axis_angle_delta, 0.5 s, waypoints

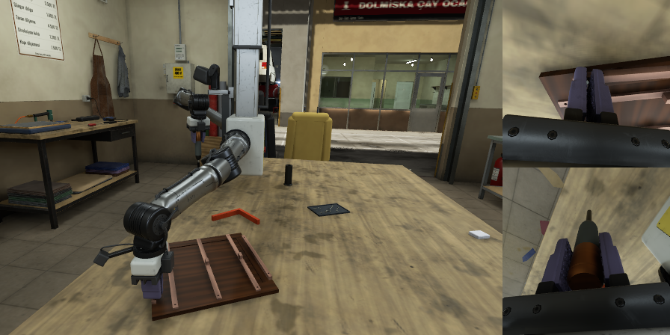R 221 140 1021, 10 -18 -98, -85 -53 1, 30. L 157 911 793, 0 0 -100, 4 -100 0, 5. Base. Camera -81 1468 1235, 4 -97 -25, -100 -4 2

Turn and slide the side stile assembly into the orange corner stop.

right position: 0.0 0.0 0.1; gripper: 0.0
left position: 0.0 0.0 0.0; gripper: 0.6
base: 0.0 0.0 0.0
